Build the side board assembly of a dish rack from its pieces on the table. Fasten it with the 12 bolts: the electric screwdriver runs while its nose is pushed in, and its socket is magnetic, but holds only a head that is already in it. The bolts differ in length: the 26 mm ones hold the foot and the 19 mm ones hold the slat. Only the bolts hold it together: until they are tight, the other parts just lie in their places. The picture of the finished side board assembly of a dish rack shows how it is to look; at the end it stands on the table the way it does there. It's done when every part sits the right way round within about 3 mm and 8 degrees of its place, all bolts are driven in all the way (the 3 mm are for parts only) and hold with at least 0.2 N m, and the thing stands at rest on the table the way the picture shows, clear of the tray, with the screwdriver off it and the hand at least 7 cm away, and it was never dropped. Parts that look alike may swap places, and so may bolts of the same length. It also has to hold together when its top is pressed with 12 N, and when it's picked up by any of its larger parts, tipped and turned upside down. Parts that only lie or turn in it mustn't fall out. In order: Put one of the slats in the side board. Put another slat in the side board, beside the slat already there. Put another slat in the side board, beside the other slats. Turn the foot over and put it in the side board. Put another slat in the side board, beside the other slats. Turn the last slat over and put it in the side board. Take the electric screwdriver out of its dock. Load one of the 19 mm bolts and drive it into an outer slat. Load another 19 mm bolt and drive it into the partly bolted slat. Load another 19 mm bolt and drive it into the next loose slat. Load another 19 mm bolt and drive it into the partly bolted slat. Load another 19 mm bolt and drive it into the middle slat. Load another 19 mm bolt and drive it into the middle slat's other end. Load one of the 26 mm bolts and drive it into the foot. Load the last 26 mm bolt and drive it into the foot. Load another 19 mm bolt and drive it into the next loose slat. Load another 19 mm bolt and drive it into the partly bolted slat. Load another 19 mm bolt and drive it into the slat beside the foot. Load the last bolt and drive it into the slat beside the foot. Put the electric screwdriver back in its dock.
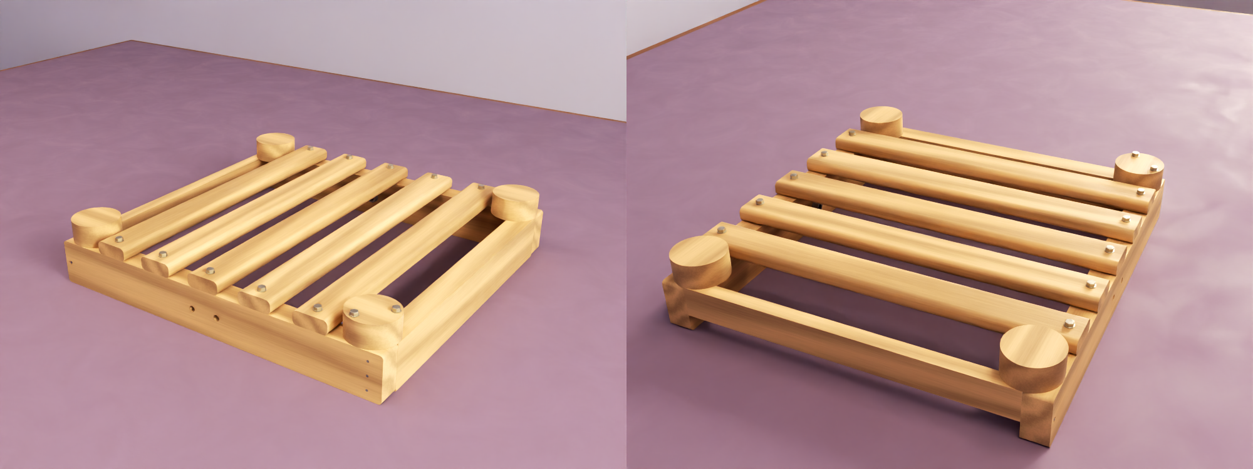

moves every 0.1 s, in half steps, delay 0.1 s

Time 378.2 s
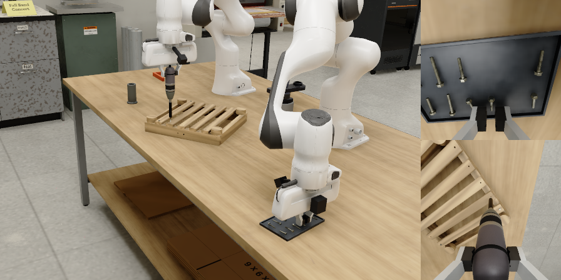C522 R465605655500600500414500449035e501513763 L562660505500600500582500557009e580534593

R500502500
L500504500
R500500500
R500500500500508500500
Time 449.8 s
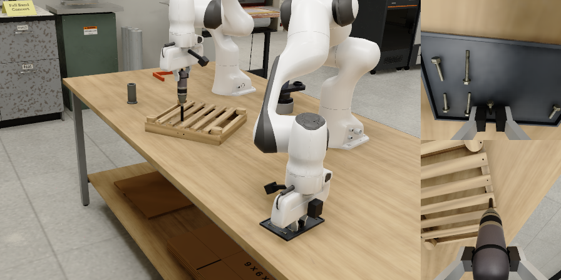C522 R476606651501600499442500418035e500514761 L558661501500600500570500571010e577538592

hold
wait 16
R500502500
R500506500
R500510500
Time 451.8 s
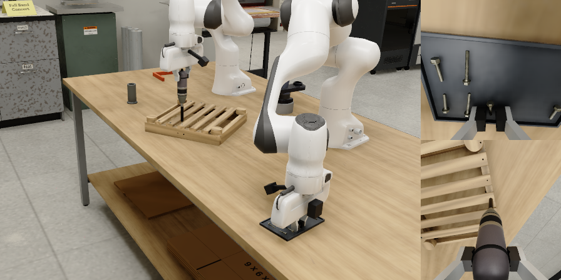C522 R476607651501600499442500418035e500514761 L558662502500600500570500571010e577538592

R500508500500498500500
R500508500
R500508500
R500510500
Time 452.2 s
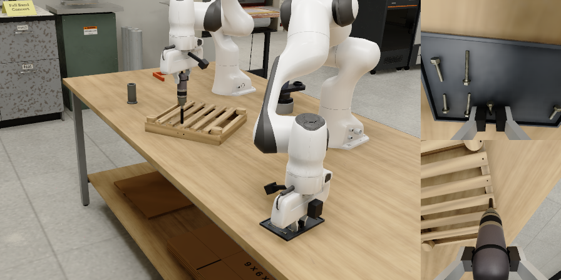C522 R476609651501600499443500418035e499514761 L558662502500600500570500571010e577538592

R500512500
hold
R500510500
hold
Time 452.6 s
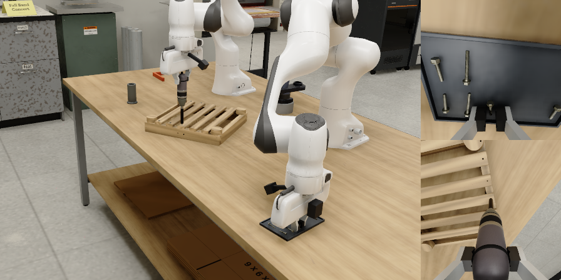C522 R476609651501600500443500418035e499515760 L558662502500600500570500571010e577538592

hold
hold
hold
hold
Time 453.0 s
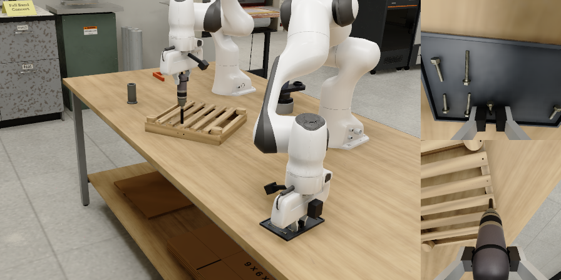C522 R476610651501600500443500418035e499515760 L558662502500600500570500571010e577538592

hold
R502510501
hold
hold
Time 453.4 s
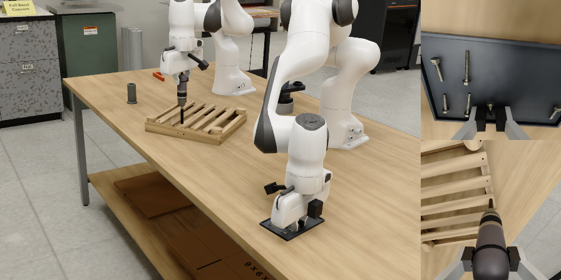C522 R476610651501600500443500418035e499515760 L558662502500600500570500571010e577538592

hold
hold
hold
hold
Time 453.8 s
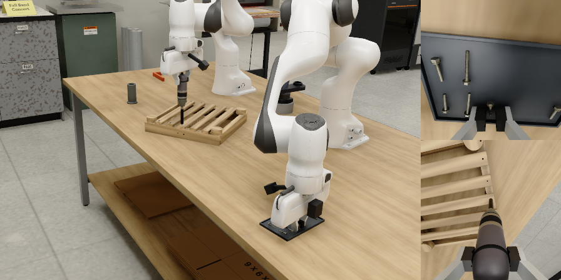C522 R476610651500600500443500418035e499515760 L558662502500600500570500571010e577538592

hold
hold
R499510502
hold
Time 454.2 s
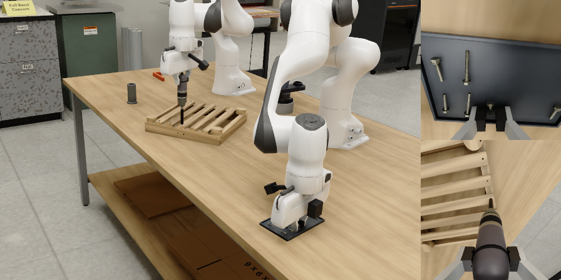C522 R476610651500600500443500418035e499515760 L558662502500600500570500571010e577538592

hold
hold
hold
R500510500
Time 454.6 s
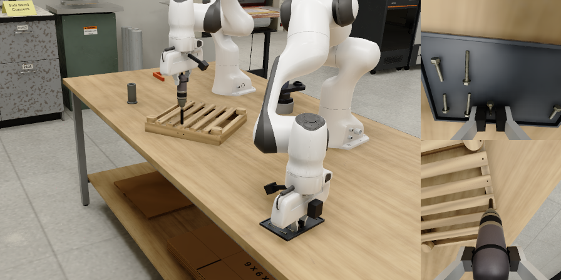C522 R476610651501600499443500418035e499515760 L558662502500600500570500571010e577538592

hold
hold
R502508501
hold
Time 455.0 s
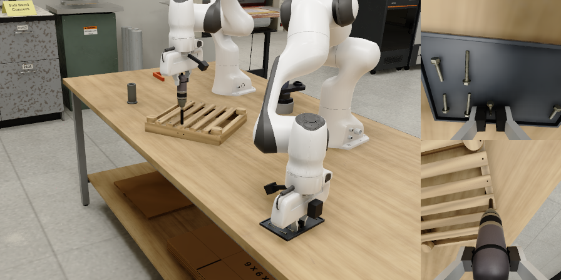C522 R476610651501600500443500418035e499515760 L558662502500600500570500571010e577538592

hold
hold
hold
hold
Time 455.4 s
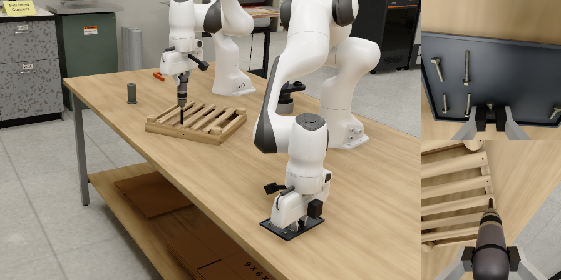C522 R476610651501600500443500418035e499515760 L558662502500600500570500571010e577538592

hold
L500500500500500500496
hold
hold
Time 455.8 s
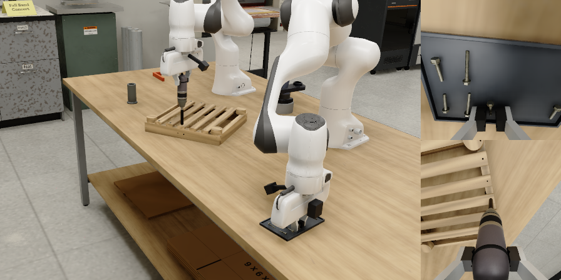C522 R476610651501600500443500418035e499515760 L558662502500600500570500571010e577538592

hold
R500508500 L500500500500500500495
hold
hold
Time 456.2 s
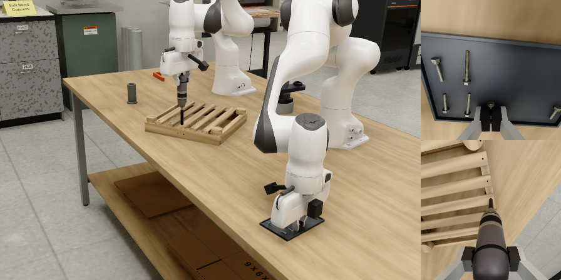C522 R476610651501600500443500418035e499515760 L558662501500600500570500571001e577538592

hold
L500496500
L499490502
L498480506502502501500
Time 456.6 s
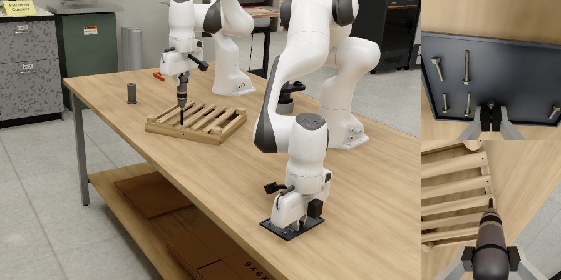C522 R476611651501600500443500418035e499515760 L558661502500600500570500571001e577538592

L491470519507502504500
R502508501 L485460535513502506500
L480454560521504510500
L474452578528508514500
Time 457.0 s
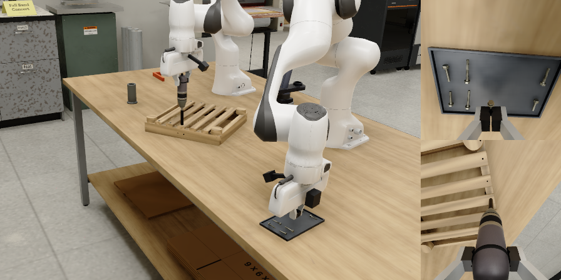C522 R476611651500600500443500418035e499515760 L556654507497600506571498570001e578533594

L468454592532508518500
L466460600537508519500
L465464602538508520500
L465468602537508521500
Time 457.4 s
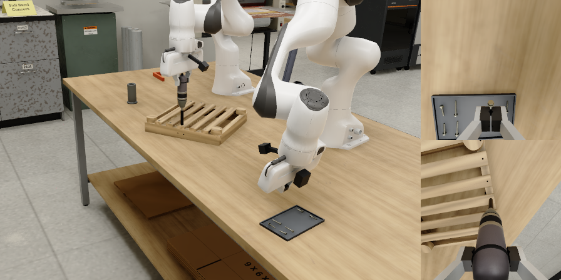C522 R476611651500600499443500418035e499515760 L549644529484594532577491564001e585521602

R500508500 L466470603537508521500
L464472606538508523500
L464474606538508523500
L464478606537506524500
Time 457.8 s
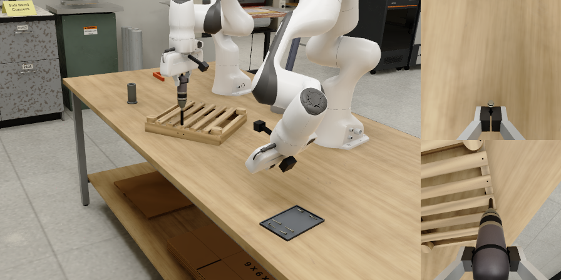C522 R476611651501600500443500418035e499515760 L542639548475581552581488557001e588518604

L464480606537506524500
R499508502 L464480606537506524500
L463482603536506526500
L462484605536504526500
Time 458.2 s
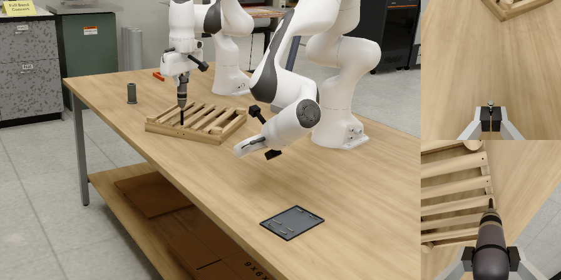C522 R476611651501600500443500418035e499515760 L535635570465560572585489551001e589516606

L462488608537504527500
R502508501 L462490608537504527500
L465494607537502527500
L466496606536502526500e490522478
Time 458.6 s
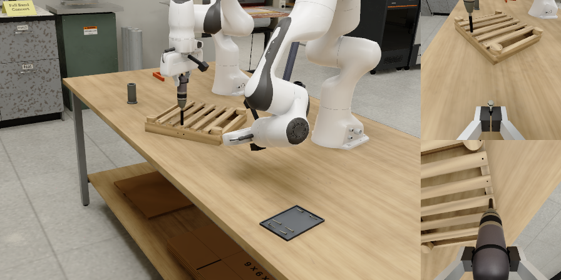C522 R476611651501600499443500418035e499515760 L527632592459533585589494546001e588517606

L466500603534502524500
L466502595530500523500
L468506583522500517500
L473506564515500510500
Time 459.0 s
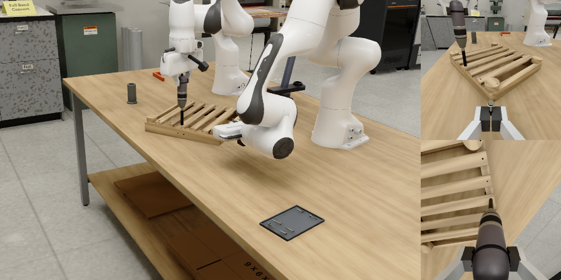C522 R476611651501600499443500418035e499515760 L519632615456504590590499544001e584523601

L483504541509500505500
R500506500 L491502519
R500500500 L496502507
R500498500
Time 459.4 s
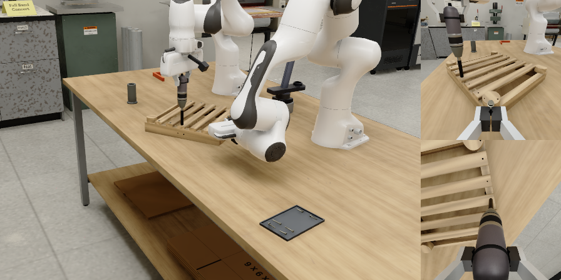C522 R476611651501600500443500418035e499515760 L517633621456500590590500544001e582524600

R500500503498494499500 L500500500
R500496500498492499500
R500490500500494500500
R501482498
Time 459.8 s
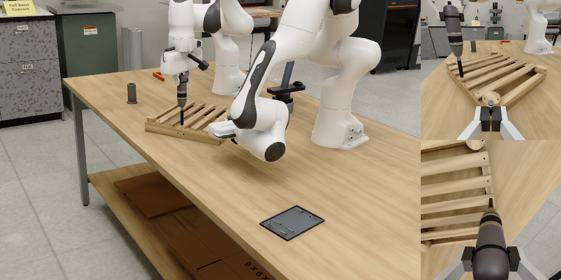C522 R476610651501600499446500416035e499515760 L516633621456500590590500544001e582524601

R501478498
R500484500
hold
hold
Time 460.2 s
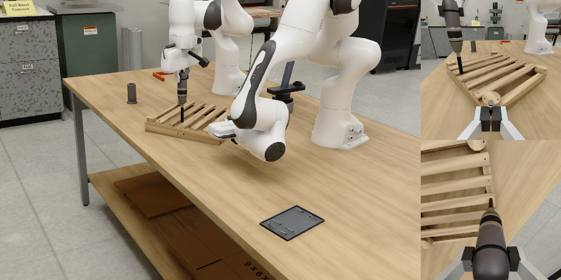C522 R476607651501600499446500416035e499514761 L516633621456500590590500544001e582524601

hold
hold
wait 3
R501492498
R504484498
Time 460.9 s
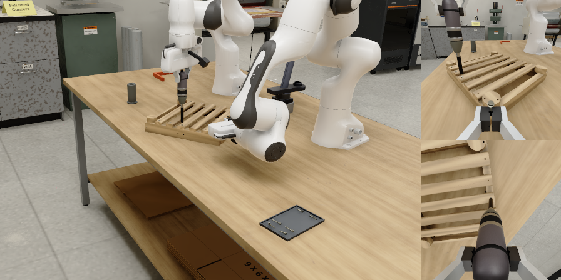C522 R476607651501600499446500416035e499514761 L516633621456500590590500544001e582524601

R512470492
R526460483500498500500
R546454468500494500500
R561454457500492500500
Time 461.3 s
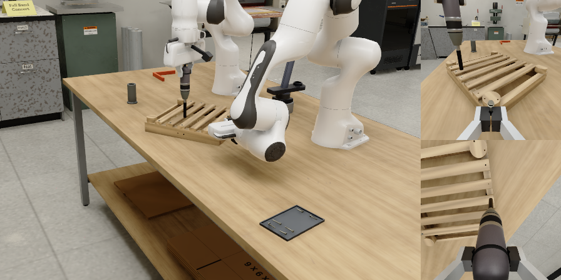C522 R480601648501600499447500415035e501513762 L517633621456500590590500544001e582524601

R573456449500492500500
R577458445500492500500
R581458443500490500500
R580458445500490500500
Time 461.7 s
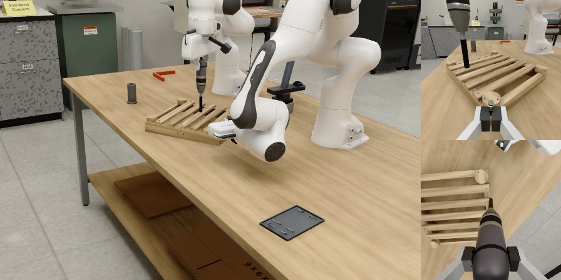C522 R495592638501600500452500412035e504516757 L516633621456500590590500544001e582524601

R577462448500492500500
R573466449500492500500
R559478459499494502500
R545488470499496502500
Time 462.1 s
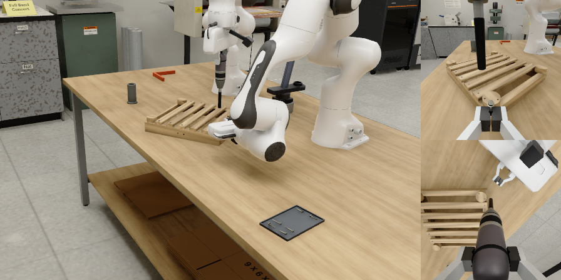C522 R512584626501600500458500409035e509524746 L516633621456500590590500544001e582524601

R527500484
R511506494
hold
R500500500
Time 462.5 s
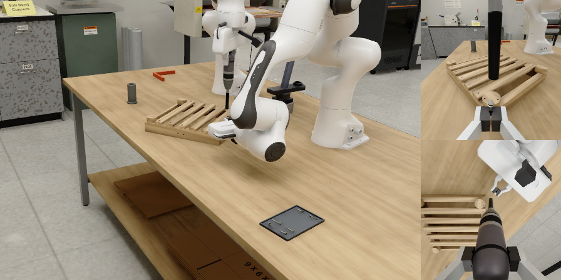C522 R516585624500600500459500409035e510526744 L517633621456500590590500544001e582524601

hold
hold
R500498500500498500500
hold
hold
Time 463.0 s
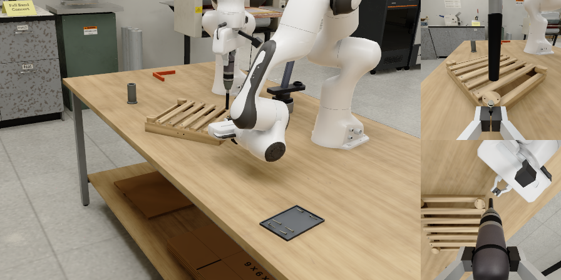C522 R516585624501600500459500409035e510526744 L517633621456500590590500544001e582524601

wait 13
R501498498
R502504494
R503510487
R503514484
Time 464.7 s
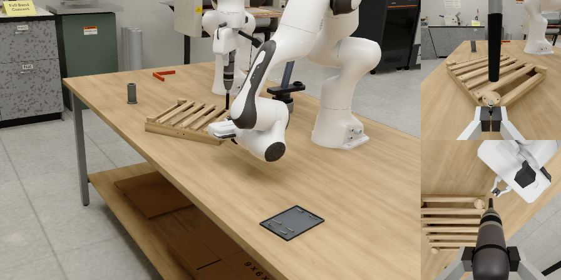C522 R516586623501600500460500408035e510528743 L516633621456500590590500544001e582524601

R503514484
R502508489
R502506494
hold
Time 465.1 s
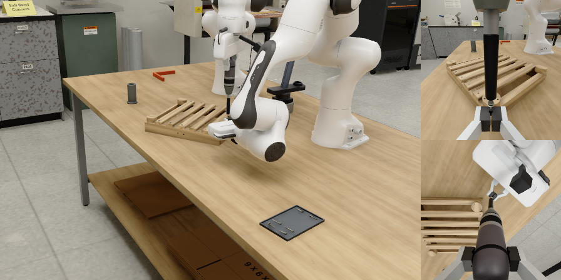C522 R517588620501600500460500408035e510531740 L516633621456500590590500544001e582524601

R500502500
R499502502
R499502502
R500502500
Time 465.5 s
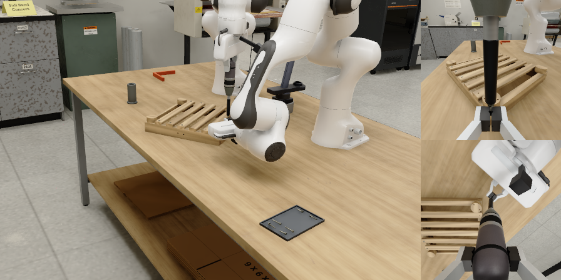C522 R517589620501600500460500408035e510531740 L516633621456500590590500544001e582524601

R502502501
R502504501
R500506500 L500498500
R500510500
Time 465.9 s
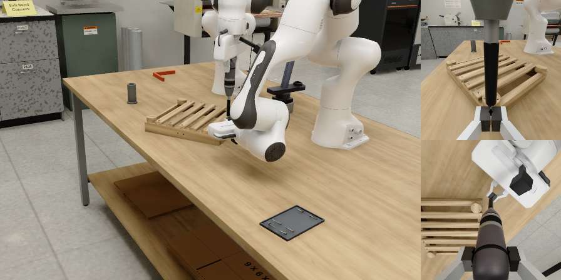C522 R517590620501600500460500408035e510531741 L517633621456500590590500544001e582524601

R500514500
R500514500
R498514499
hold
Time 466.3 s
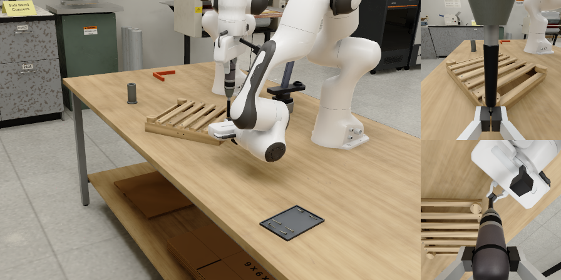C522 R517591620501600500460500408035e510531740 L517633621456500590590500544001e582524601

R500508500
R500502500
R500496500
hold
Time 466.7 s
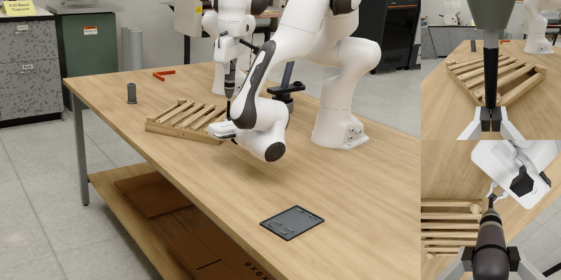C522 R517591620501600500460500408035e510531740 L517633621456500590590500544001e582524601

hold
hold
hold
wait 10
L500500500500500500514
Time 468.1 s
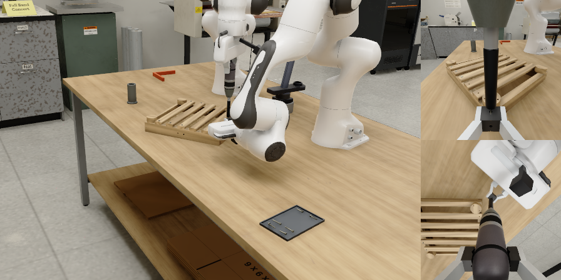C522 R517591620501600500460500408035e510531740 L517633621456500590590500544000e582524601

L500500500500500500512
hold
R500496500
L503500497
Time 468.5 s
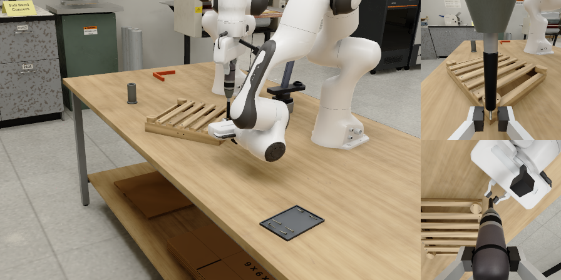C522 R517591620501600500460500408035e510531740 L516633621456500590590500544014e582524601

R499492502 L505500491
R498492509500502500500 L508502478496500505500
R496492526500506500500 L514504462485502511503
R495494546500510500500 L520506440470504522500
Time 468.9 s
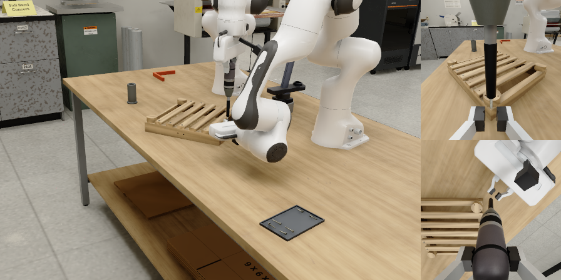C522 R517590621501600500459500409035e510530741 L518633618456501590590503544012e582524600

R491496569500512500500 L521510421454506534497
R488502587500516500500 L523514406441510544500
R487504600500518500500 L523516401431516549500
R486506604501520498500 L524518399428522549500
